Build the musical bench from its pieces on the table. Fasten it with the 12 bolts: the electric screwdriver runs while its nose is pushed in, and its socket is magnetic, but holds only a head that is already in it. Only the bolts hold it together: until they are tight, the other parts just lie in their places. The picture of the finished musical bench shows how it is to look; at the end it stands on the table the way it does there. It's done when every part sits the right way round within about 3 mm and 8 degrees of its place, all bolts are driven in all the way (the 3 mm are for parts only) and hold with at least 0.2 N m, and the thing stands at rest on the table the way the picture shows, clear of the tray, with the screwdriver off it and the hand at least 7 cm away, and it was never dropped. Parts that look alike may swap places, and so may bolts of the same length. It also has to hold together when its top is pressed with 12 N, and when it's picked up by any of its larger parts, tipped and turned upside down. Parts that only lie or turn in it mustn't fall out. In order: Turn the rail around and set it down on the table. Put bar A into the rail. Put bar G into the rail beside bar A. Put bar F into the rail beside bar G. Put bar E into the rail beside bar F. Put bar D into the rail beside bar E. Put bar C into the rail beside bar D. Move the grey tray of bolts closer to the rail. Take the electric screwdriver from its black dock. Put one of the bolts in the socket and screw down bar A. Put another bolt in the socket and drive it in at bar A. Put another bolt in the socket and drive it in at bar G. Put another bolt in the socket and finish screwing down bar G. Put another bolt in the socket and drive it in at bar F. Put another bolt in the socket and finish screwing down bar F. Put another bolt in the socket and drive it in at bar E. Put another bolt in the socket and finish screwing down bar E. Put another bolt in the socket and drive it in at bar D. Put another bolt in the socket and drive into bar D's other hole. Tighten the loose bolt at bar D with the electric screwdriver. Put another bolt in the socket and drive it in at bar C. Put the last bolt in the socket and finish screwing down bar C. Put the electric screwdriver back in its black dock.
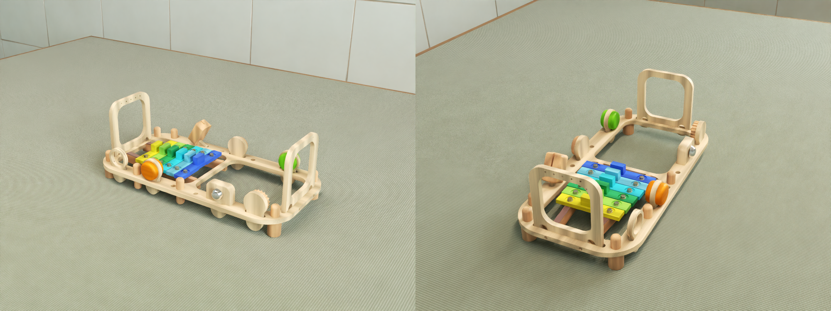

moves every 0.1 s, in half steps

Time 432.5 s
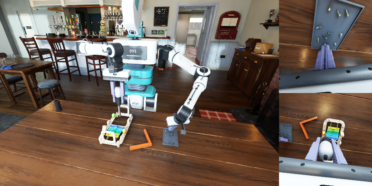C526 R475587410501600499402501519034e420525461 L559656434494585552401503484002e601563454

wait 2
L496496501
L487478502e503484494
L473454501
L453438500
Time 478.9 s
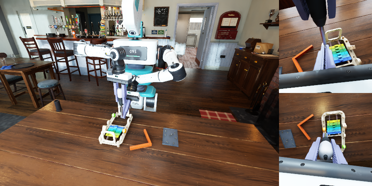C526 R477593418501600498410501543034e414527462 L479625418479567429405502530002e555553435

R500502500
R500502500
R500502500
R500502500
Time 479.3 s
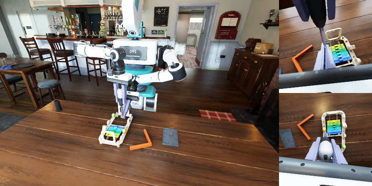C526 R477593418501600499410502543034e414527462 L479625418479567429405502530002e556553435

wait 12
L500500500500500500523
R498496500
R498494500
hold
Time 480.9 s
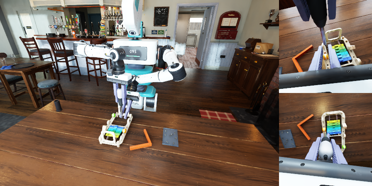C526 R476593418501600498410501543034e414527462 L479625418479567429405502530025e555553435

hold
hold
hold
hold
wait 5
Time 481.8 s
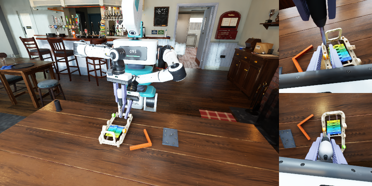C526 R477593418501600498410501543034e414527462 L479625418479567429405502530025e556553435

R499498496 L500492512500498498500
R494496489500498500500 L501482529502498498500
R485510483500488500500 L481500539509494497500
R475532481500476500500 L452534542517486495500
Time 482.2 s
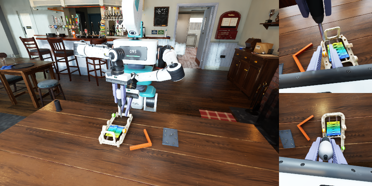C526 R475594416501600499408501539034e414528462 L478623424481569430404502528025e551554435

R467550480500472500500 L444558541519484495500
R467558480500470500500 L455562537517488497500
R476558486500478502500e492526501 L472564523513492498500
R487556492 L486568510
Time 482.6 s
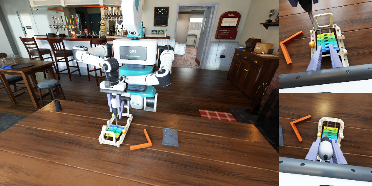C526 R469606412501600499402501519034e412535462 L468637432491578438402503518025e537564439

R494554497498500500500 L495562503
R498552500 L498552502
R500540500 L498536500
R502524500 L500520500
